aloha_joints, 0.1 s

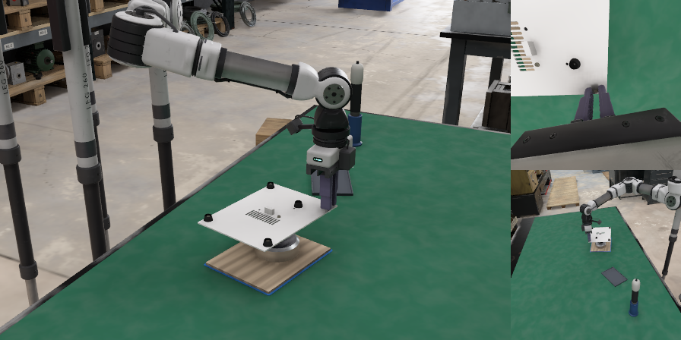R joints 65 94 -103 94 -87 76 -152, 750 -184 113, 1 0 -100, 2 100 0, 12. Torso joints 680. Base. Camera 1153 -1236 670, -43 81 -40, 88 47 -1
[1.142, 1.645, -1.805, 1.633, -1.514, 1.325, -2.645, 0.11, 0.680, 0.000, 0.000, 0.000]

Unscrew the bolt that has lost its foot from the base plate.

[1.139, 1.655, -1.814, 1.634, -1.508, 1.317, -2.224, 0.11, 0.680, 0.000, 0.000, 0.000]
